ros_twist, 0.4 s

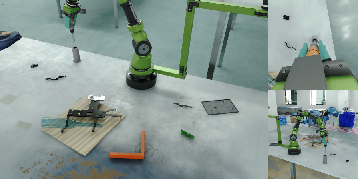R -39 -459 238, -3 -30 -95, -100 8 0, 35. Camera 1054 430 787, -73 -33 -60, -41 91 0

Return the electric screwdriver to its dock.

twist: {linear: {x: 0.000, y: -0.001, z: -0.094}, angular: {x: 0.00, y: 0.00, z: 0.00}}
gripper: {position: 0.000}
